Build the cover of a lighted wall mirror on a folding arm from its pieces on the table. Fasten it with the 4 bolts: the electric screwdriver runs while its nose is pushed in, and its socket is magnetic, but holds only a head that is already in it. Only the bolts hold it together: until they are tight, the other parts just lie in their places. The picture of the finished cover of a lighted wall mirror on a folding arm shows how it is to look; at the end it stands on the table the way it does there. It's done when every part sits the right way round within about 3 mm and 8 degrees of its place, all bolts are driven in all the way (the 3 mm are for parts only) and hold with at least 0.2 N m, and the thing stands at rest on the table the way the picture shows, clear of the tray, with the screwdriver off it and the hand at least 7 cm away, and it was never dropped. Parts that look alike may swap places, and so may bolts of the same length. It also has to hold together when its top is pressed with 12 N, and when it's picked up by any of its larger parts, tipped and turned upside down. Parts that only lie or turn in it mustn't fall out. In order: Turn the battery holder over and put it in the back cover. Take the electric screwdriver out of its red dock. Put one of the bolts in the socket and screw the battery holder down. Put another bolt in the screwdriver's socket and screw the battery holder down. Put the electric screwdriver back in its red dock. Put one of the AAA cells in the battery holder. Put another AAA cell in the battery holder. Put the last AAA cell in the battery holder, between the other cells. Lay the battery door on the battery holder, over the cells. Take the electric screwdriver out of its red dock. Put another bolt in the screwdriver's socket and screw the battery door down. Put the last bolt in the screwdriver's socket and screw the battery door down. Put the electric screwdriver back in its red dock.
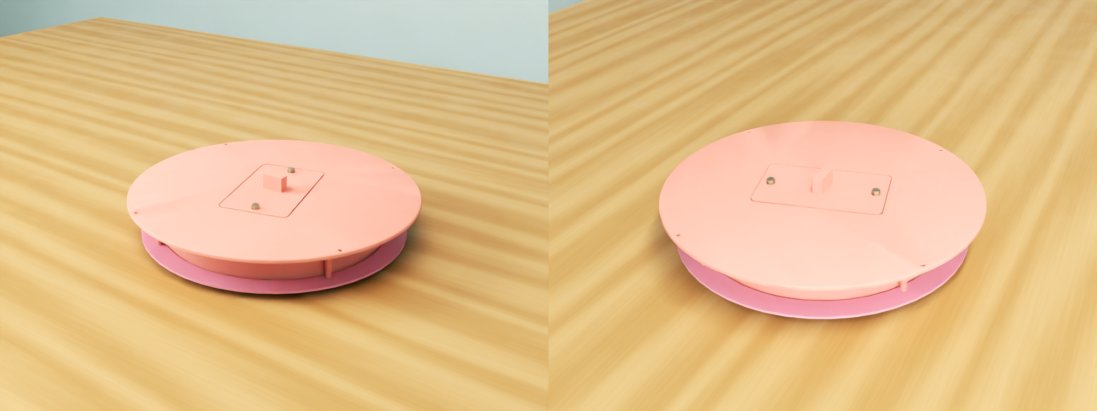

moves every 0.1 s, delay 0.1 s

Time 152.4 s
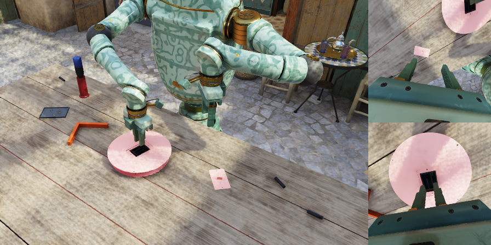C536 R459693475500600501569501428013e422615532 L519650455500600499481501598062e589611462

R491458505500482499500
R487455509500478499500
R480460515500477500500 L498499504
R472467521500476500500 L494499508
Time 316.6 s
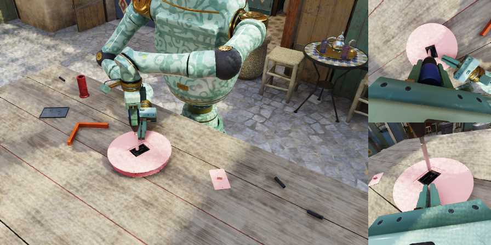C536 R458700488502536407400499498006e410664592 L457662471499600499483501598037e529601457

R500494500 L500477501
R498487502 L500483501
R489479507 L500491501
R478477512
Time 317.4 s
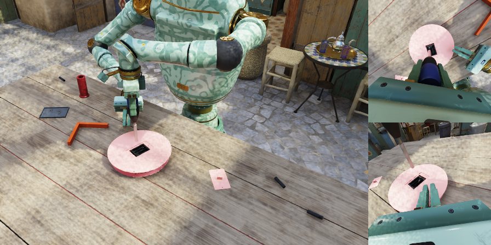C536 R442692497501538407400503500006e400654602 L457655472499600499483501598037e529596458

R466501518507513476500
R473502515508515472500
R477502513508516471500
R478502513508517471503
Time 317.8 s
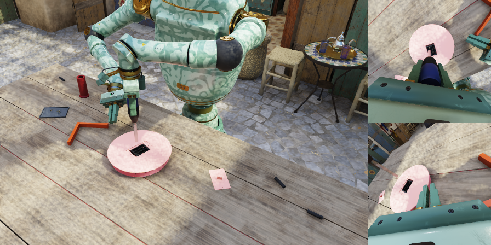C536 R427692505500549413413542524006e395643614 L457655472499600499483501598037e529596458

R479502513509518472500
R478502513509519473500
R478502512508520473500
R478501512508520474500
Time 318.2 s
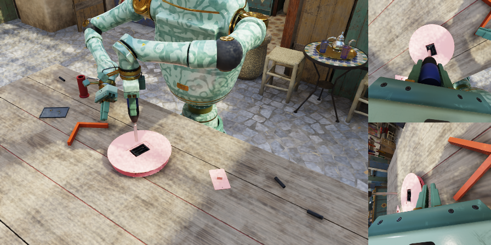C536 R419693510499559419442566549007e393638617 L457655472499600499483501598037e529596458

R478501513509521475500
R478501513509522476500
R479502513508523476500
R479502513508523477500
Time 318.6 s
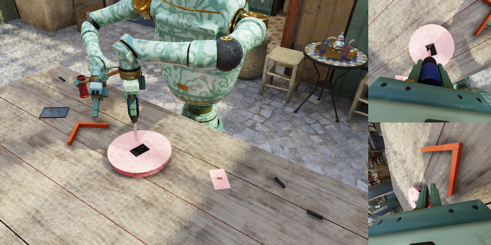C536 R410694515498569428489571569007e391632620 L457655472499600499483501598037e529596458

R479502514509524478500
R479502514509525479500
R478502513508526479500
R478501513508526480500
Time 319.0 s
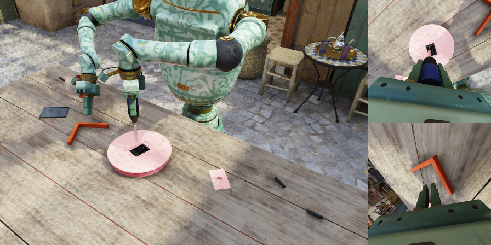C536 R401694521498579438538558572007e390628622 L457655472499600499483501598037e529596458

R478500513509527481500
R478500513509528482500
R478501513509528484500
R478501513508528485500
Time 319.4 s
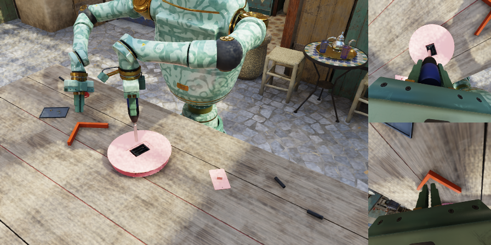C536 R391695525498586450578532553007e389625623 L457655472499600499483501598037e529596458

R478501514508529485500
R478501514509530486500
R478500514509531487500
R478500514508531488500
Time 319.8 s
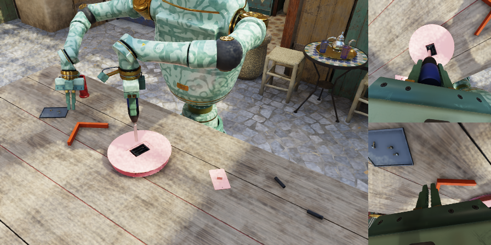C536 R381695531498593462598508515007e389624622 L457655472499600499483501598037e529596458

R478500514508531489500
R479501513508531490500
R479500513509532491500
R479500513509532492500
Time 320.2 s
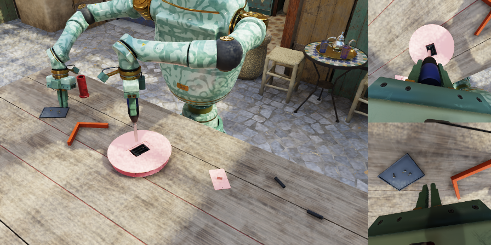C536 R371695536499597474595493469007e388623620 L457655472499600499483501598037e529596458

R479499513509532493500
R479500513508533494500
R479501513508533495500e496498489
R481504513509532496500
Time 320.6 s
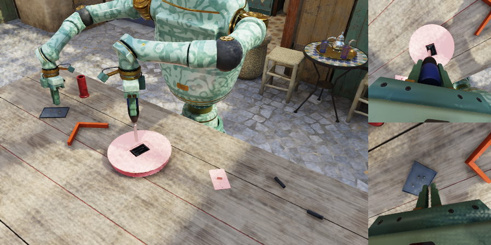C536 R361696542500599487567491426007e387624616 L457655472499600499483501598037e529596458

R485514511509531498500
R491523508507528499500 L501498500
R496523505505520499500
R500516502503511500500
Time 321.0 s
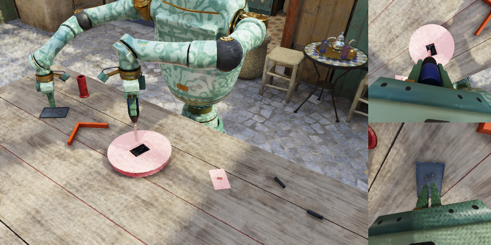C536 R354703546501600499529499404007e386626610 L457655472499600499483501598037e529596457

R501508500
hold
R501499500500500500500
hold
hold
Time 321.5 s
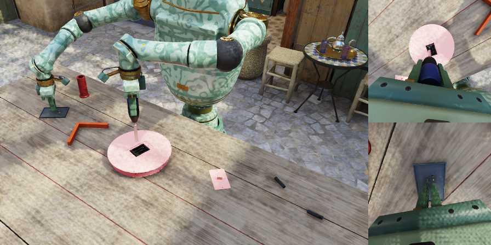C536 R354706546501600501523501403007e386628608 L457655472499600499483501598037e529596457

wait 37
R500500501
R501501502
R502502502500499500500
R502503502
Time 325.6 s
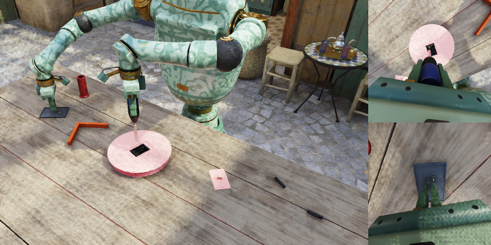C536 R355707546501600501523501403007e386628608 L457655472499600499483501598037e529596457

R502504502500499501500
R502504502
R501504502
R500504501
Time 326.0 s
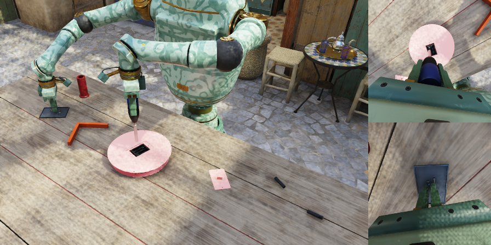C536 R355709547500600501524501403007e387629608 L457655472499600499483501598037e529596457

R500504501
R501504501
R501504500
R500499500
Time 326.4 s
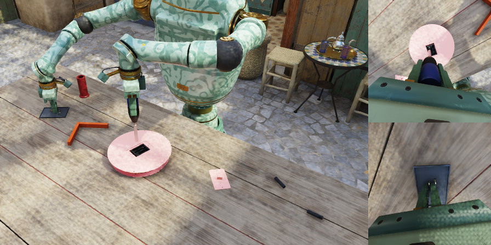C536 R355710547500600501524501403007e387629608 L457655472499600499483501598037e529596457

hold
hold
hold
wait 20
R501500500500500500493
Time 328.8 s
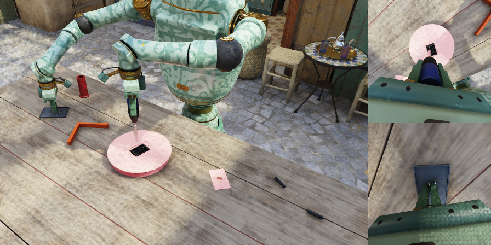C536 R355710547500600501524501403007e387629608 L457655472499600499483501598037e529596457

hold
hold
hold
hold
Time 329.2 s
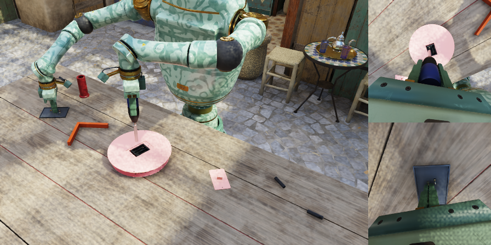C536 R355710547500600501524501403002e387629608 L457655472499600499483501598037e529596457

hold
hold
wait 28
R500495501
R500489501
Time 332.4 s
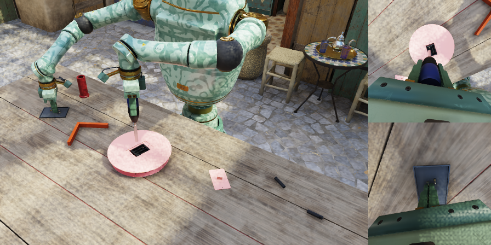C536 R355710547500600501524501403002e387629608 L457655472499600499483501598037e529596457

R502478500
R505467499
R512462496
R521464493500500499500
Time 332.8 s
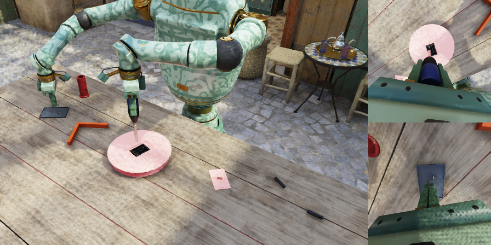C536 R357699547500600501524501403002e386625610 L457655472499600499483501598037e529596457

R529474489498494500500
R535489487496486501500
R534500488494478501500
R527502491492472502500
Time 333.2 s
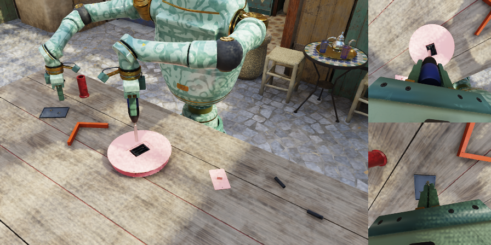C536 R371691541499600495542496410002e386622615 L457655472499600499483501598037e529596457

R522501492490468503500
R521500491490468504500
R521500491490468506500
R521500492490468507500
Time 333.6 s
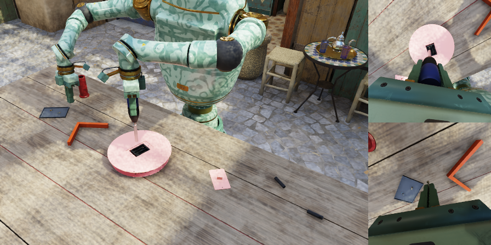C536 R380691537498598482576490436002e387621619 L457655472499600499483501598037e529596457

R521499492491469508500
R521499492491469509500
R520499492490469510500
R520499492490470511500
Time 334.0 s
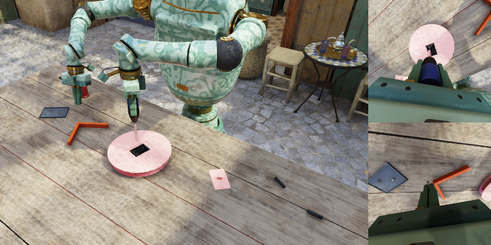C536 R390691534498594466599496485002e388621624 L457655472499600499483501598037e529596457

R521499492491470512500
R521500492491471514500
R521500492490471515500
R521499493490472516500
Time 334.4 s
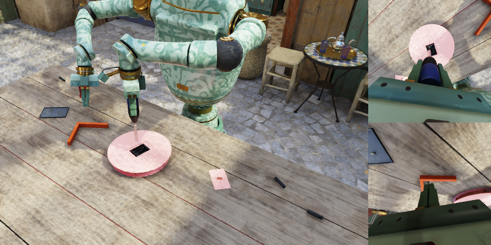C536 R400691530498588452594518528002e389621626 L457655472499600499483501598037e529596457

R521498492490473517500
R521499492491473518500
R521499492491474519500
R521498492490475519500
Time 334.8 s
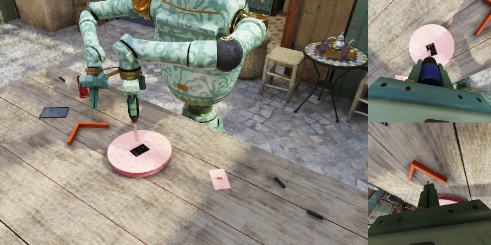C536 R408691528498581441572543555002e390623627 L457655472499600499483501598037e529596457

R521498492490475520500
R520498491491476522500
R519498490491477523500e501508496
R518498490490478523500
